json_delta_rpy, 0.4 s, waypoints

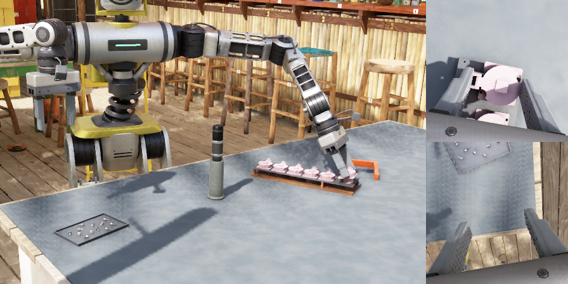R 419 -253 247, 0 0 -100, 32 -95 0, 64. L 486 547 61, 40 31 -86, 64 -77 2, 55. Base. Camera 1734 -404 589, -88 37 -29, 38 92 2

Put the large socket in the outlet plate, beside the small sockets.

{"left": {"position": {"x": -1.6, "y": -1.3, "z": -2.8}, "rotation": {"roll": -0.5, "pitch": 0.7, "yaw": 0.0}, "grip": 0.41}, "base": {"forward": -0.2, "left": 0.0, "turn_left": 0.0}}
